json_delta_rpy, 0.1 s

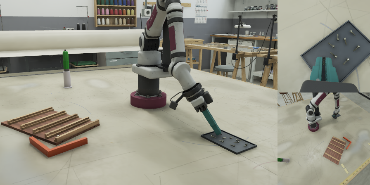R -34 430 22, -44 35 -83, 62 79 0, 6. Camera 574 1058 379, -43 -87 -26, -90 44 0

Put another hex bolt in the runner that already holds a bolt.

{"arm": {"position": {"x": 5.1, "y": -0.5, "z": 7.9}, "rotation": {"roll": -0.6, "pitch": 0.5, "yaw": -1.5}, "grip": 0.00}}
